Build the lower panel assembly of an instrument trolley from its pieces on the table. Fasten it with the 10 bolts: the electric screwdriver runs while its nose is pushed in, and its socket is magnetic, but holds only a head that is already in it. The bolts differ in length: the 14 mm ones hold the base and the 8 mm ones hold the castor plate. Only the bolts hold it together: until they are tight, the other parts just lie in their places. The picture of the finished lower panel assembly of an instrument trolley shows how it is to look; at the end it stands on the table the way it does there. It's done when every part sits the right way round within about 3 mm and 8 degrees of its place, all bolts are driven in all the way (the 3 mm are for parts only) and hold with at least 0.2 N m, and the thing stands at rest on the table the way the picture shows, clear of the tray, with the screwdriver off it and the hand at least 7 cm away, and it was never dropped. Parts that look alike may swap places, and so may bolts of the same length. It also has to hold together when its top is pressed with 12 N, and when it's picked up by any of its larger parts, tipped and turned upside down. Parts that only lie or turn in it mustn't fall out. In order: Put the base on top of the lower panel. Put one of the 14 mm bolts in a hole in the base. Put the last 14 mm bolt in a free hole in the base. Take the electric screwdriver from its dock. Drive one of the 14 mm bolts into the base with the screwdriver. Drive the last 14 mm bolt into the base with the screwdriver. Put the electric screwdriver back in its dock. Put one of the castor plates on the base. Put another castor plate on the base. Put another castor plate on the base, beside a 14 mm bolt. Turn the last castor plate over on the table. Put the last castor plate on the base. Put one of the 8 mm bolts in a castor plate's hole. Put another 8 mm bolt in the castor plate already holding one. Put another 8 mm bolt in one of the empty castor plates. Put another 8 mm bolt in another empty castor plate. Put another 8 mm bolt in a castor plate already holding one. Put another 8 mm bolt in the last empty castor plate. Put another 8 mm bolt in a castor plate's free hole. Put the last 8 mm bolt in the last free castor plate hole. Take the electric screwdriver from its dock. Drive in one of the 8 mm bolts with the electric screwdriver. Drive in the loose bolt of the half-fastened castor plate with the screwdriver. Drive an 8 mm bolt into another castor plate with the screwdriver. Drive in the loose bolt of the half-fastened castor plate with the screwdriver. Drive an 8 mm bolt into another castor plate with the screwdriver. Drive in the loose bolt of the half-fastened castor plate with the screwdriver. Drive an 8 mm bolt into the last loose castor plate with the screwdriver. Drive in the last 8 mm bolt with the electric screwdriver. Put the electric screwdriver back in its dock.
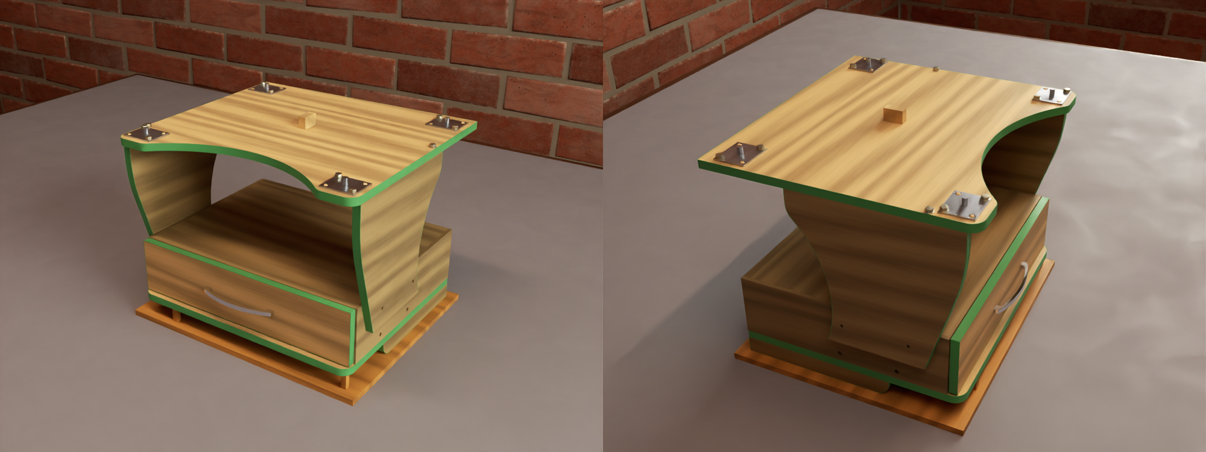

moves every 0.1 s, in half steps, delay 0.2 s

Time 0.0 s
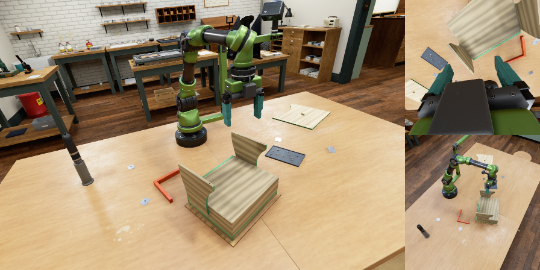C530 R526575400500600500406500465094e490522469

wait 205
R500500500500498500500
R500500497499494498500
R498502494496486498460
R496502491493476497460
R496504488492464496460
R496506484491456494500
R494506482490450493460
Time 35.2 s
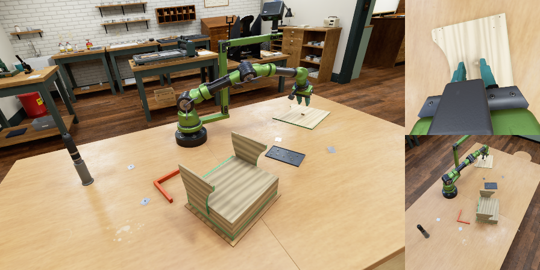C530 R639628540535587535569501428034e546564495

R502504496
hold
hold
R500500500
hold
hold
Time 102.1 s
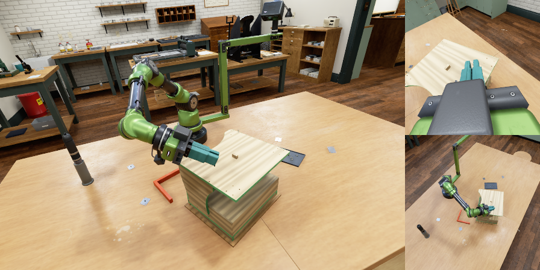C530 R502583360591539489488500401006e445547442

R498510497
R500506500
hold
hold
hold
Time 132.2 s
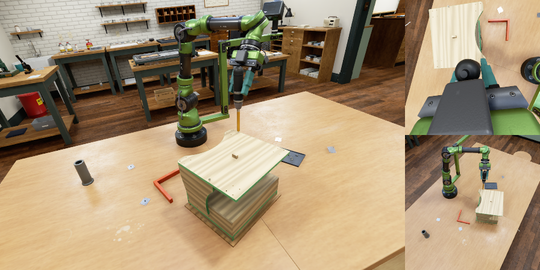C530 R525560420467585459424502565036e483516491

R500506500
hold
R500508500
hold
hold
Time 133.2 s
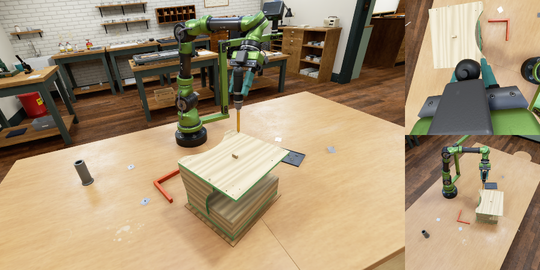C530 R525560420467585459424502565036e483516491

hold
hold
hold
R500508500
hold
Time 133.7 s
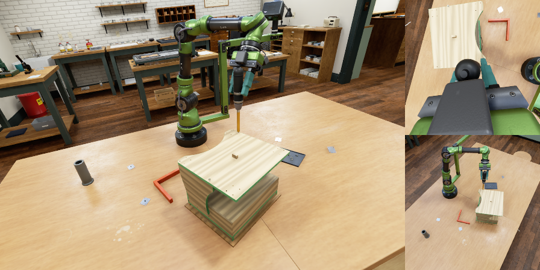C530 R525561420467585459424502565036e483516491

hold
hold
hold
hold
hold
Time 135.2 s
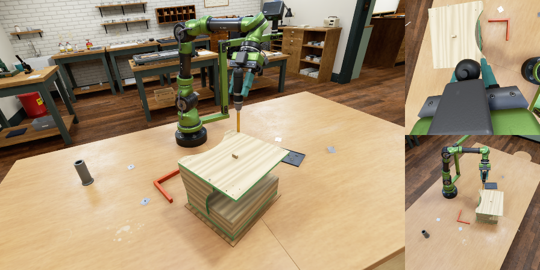C530 R525561420467585459424502565036e483516491

hold
hold
R500508500
R500510500
hold
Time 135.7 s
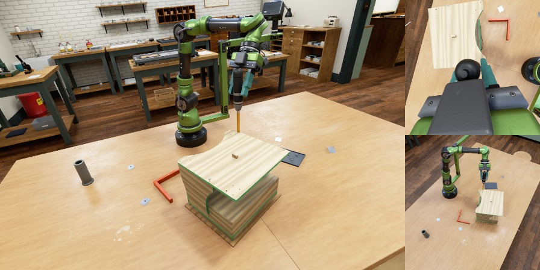C530 R525561420467585459424502565036e483516491

hold
hold
hold
R499510498
hold
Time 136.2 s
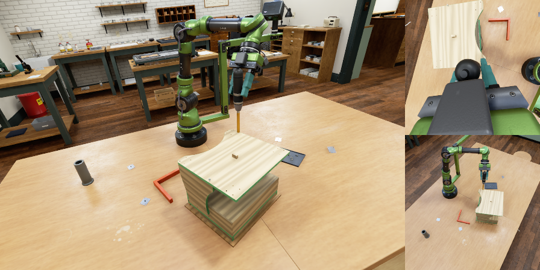C530 R525562420467585459424502565036e483516491

hold
R498508501
hold
hold
R499510498
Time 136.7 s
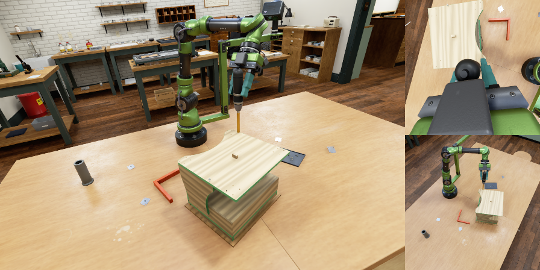C530 R525562420467585459424502565036e483516491

hold
hold
hold
hold
hold
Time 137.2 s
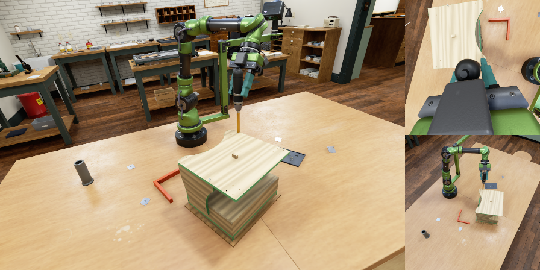C530 R525562420467585459424502565036e483516491

R498508501
hold
hold
R499510498
hold
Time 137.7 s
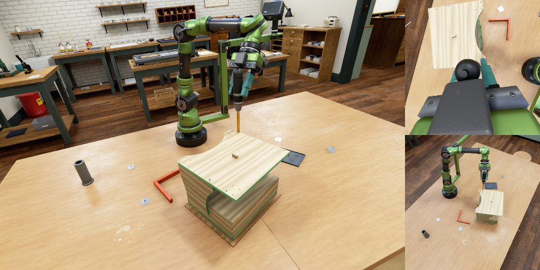C530 R525562420467585459424502565036e482516491

hold
R500508500
hold
hold
R497510500
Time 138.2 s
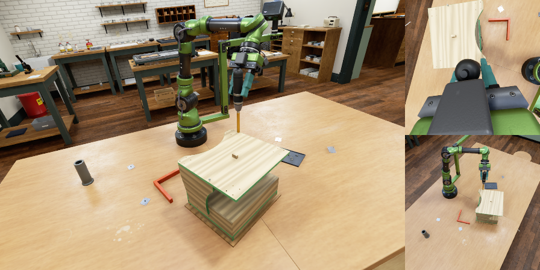C530 R525562420467585459424502565036e483516491

hold
hold
R500510500
hold
hold
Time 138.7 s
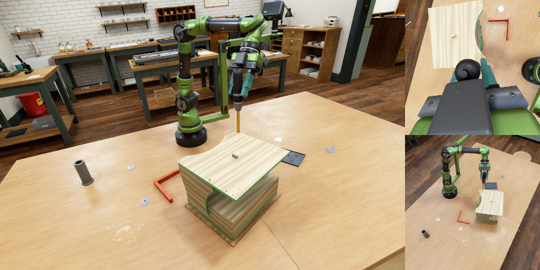C530 R525562420467585459424502565036e483516491

hold
hold
hold
hold
hold
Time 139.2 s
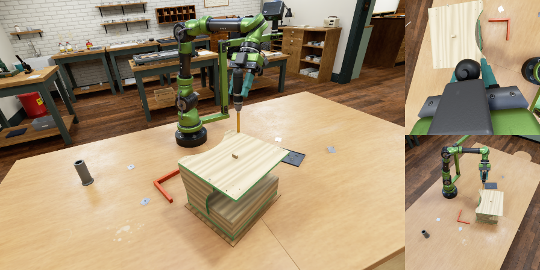C530 R525562420467585459424502565036e483516491

hold
hold
R499508498
R499504498
R499500498
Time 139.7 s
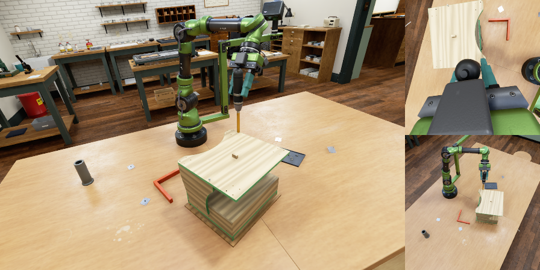C530 R525562420467585459424502565036e483516491

R499498498
R499498498
R499498498
R500502500
R500504500
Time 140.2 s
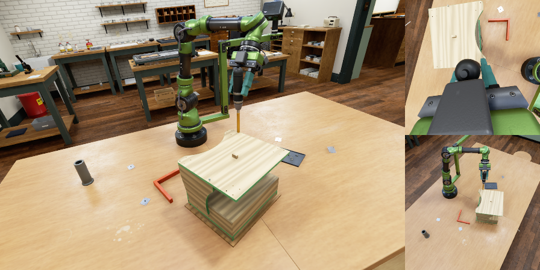C530 R525561420467585459424502565036e483516491

R500506500
R500506500
R500506500
hold
hold
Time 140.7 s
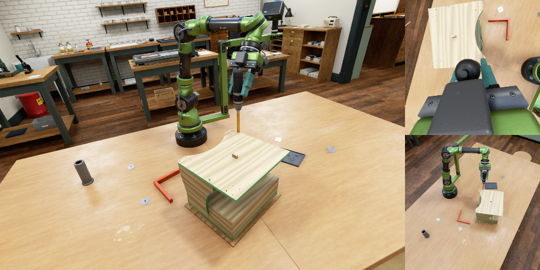C530 R525561420467585459424502565036e483516491

hold
hold
hold
hold
R499506498
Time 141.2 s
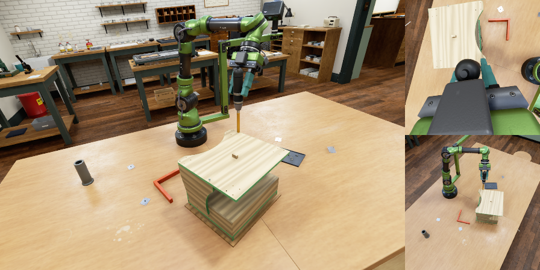C530 R525561420467585459424502565036e483516491

hold
R499508498
hold
hold
hold
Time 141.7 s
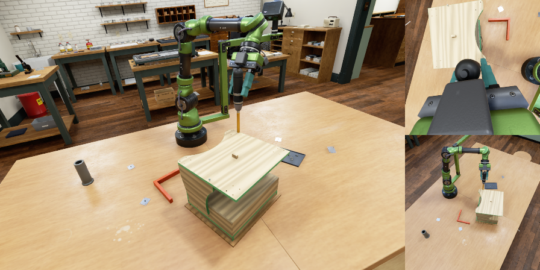C530 R525562420467585459424502565036e483516491

R500508500
hold
hold
hold
hold
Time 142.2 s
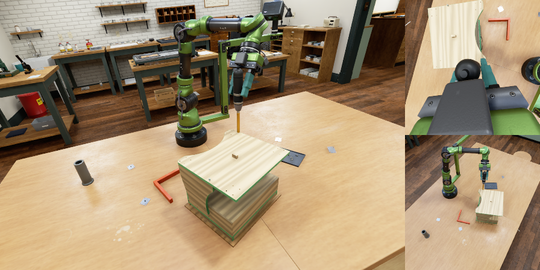C530 R525562420467585459424502565036e483516491

R499508498
hold
hold
hold
hold
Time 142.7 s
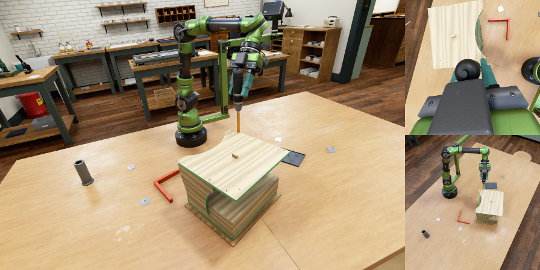C530 R525562420467585459424502565036e483516491

hold
hold
hold
hold
hold
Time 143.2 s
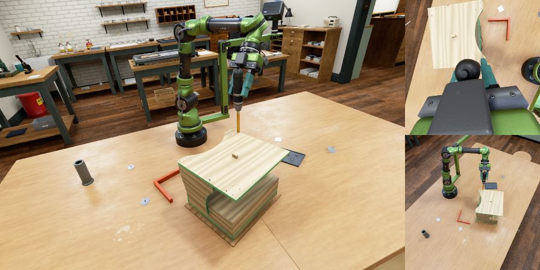C530 R525562420467585459424502565036e483516491

hold
hold
hold
hold
hold
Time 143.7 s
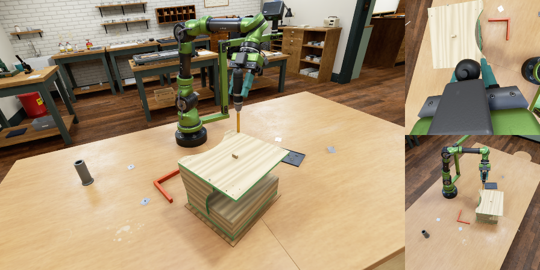C530 R525562420467585459424502565036e483516491

hold
hold
hold
hold
hold
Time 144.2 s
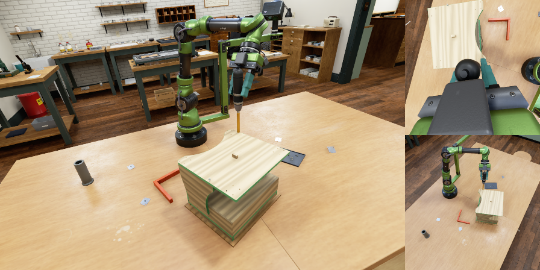C530 R525562420467585459424502565036e483516491

hold
hold
hold
hold
hold
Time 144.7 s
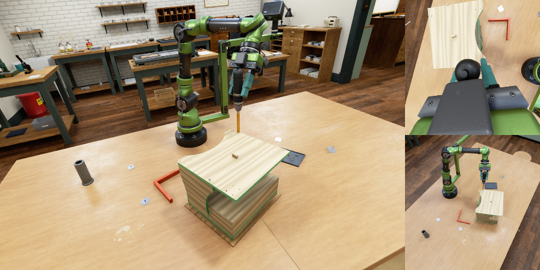C530 R525562420467585459424502565036e483516491

hold
hold
hold
hold
hold
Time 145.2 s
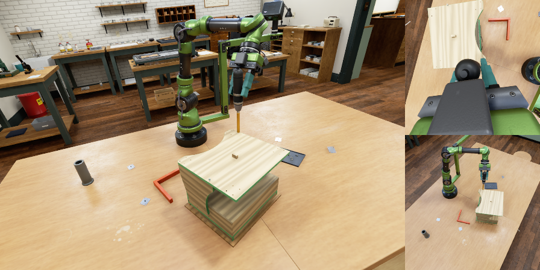C530 R525562420467585459424502565036e483516491

hold
hold
hold
hold
hold
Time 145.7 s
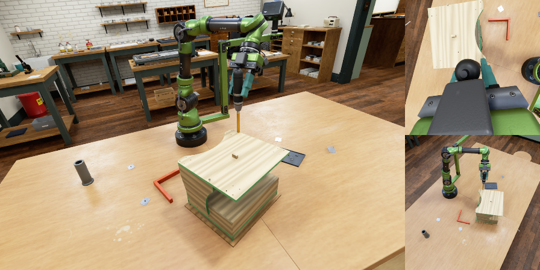C530 R525562420467585459424502565036e483516491

hold
hold
hold
hold
hold
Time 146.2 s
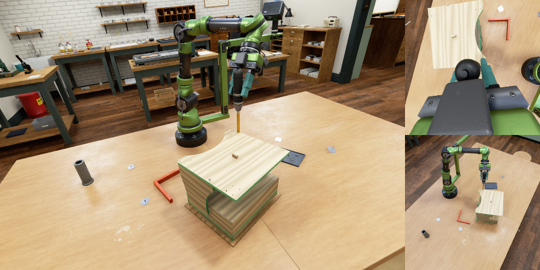C530 R525562420467585459424502565036e483516491

hold
hold
hold
hold
hold
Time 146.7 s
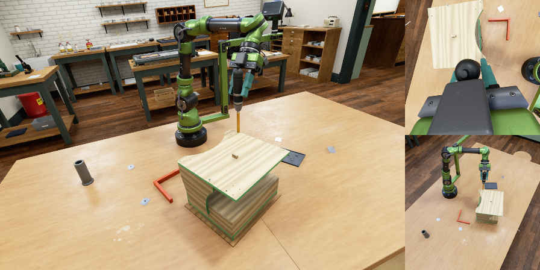C530 R525562420467585459424502565036e483516491

hold
hold
hold
hold
hold
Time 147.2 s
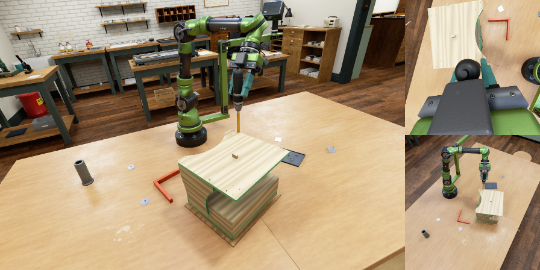C530 R525562420467585459424502565036e483516491

hold
hold
hold
hold
hold
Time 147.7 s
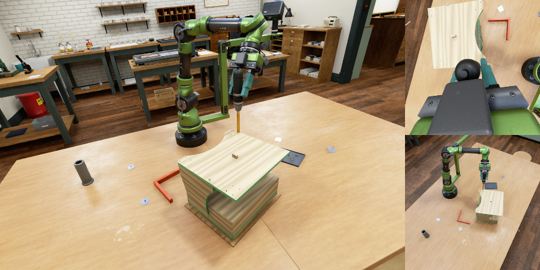C530 R525562420467585459424502565036e483516491

hold
hold
hold
hold
hold
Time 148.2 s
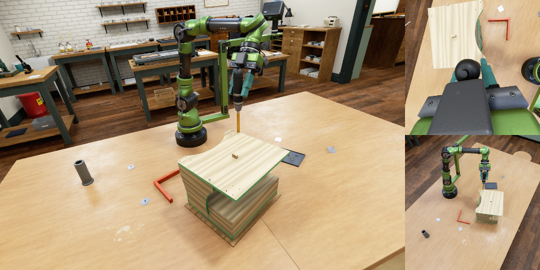C530 R525562420467585459424502565036e483516491

R500506500
R499504498
R499498498
R499490498
R497484492
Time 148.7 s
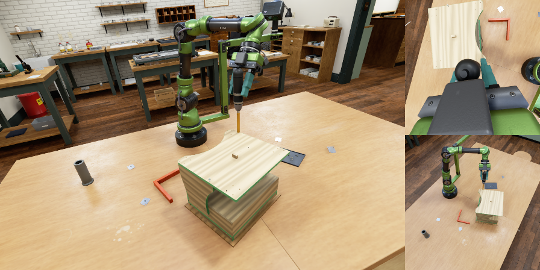C530 R525561420467585459424502565036e483516491

R492474486
R484468467
R478470449500498500500
R468474432500496500500
R461480418498494501500
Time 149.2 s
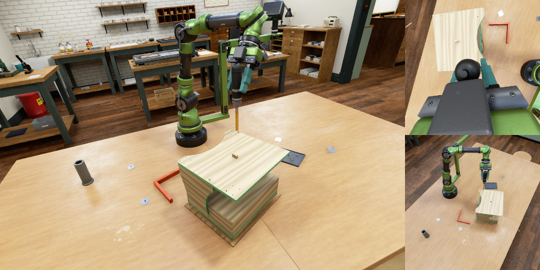C530 R522555413467585460424502565036e485516489

R457488410
R458494407500496503500
R455498407501494502500
R452502409
R452506409498496501500
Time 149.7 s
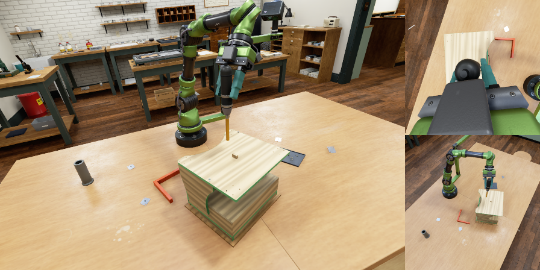C530 R509553386469586459421500561036e490519478

R455510409498494501500e505524438
R459510416
R465506424498496501500
R475504441
R484502460
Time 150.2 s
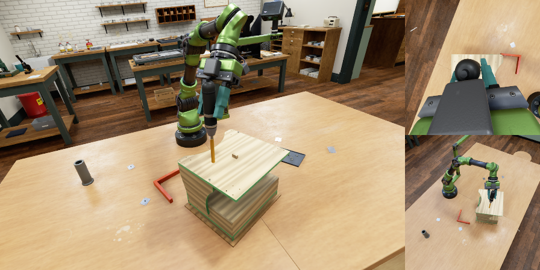C530 R499555366469585458419500559036e492527461

R492500479
R497500490
hold
hold
hold
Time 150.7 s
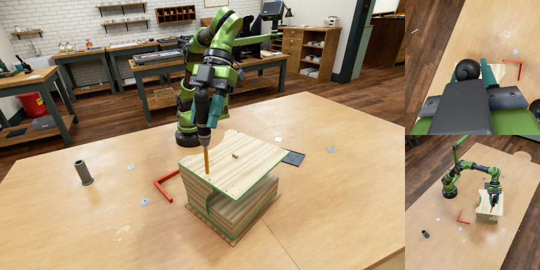C530 R496556360469585457419500558036e493530456

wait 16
R500498497
R501500494499498498500
R501502492
R501504492499500498500
R501504492
R501504494499500498500
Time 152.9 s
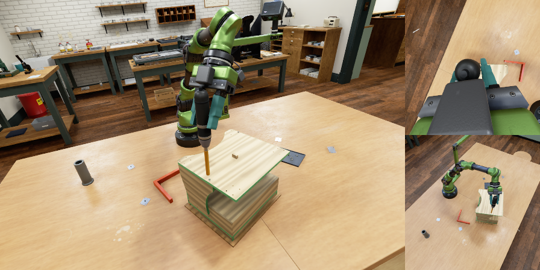C530 R497556358470585456418501558036e493531454

R502506499
R500506500
R502504499
R500502500
R500502500
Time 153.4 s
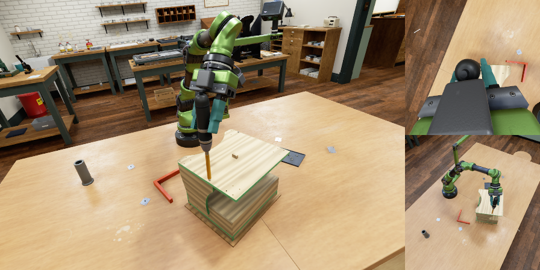C530 R497558357471585456418502558036e493531454

R498500501
R498500501
hold
hold
R500500500
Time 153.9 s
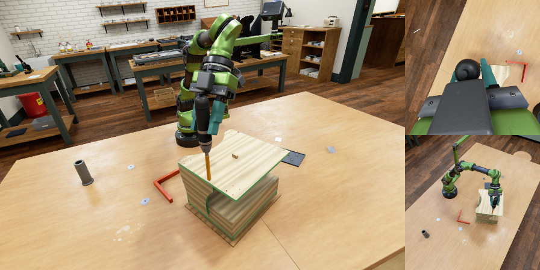C530 R497559357471585456418502558036e492530455

R502502499
R503502500
R501502502
R500504500
R500506500
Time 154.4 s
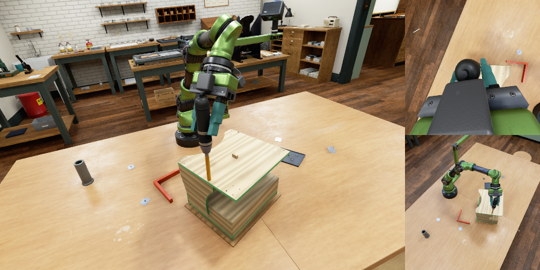C530 R497559357471585456418502558036e492530455

hold
R500506500
hold
hold
hold
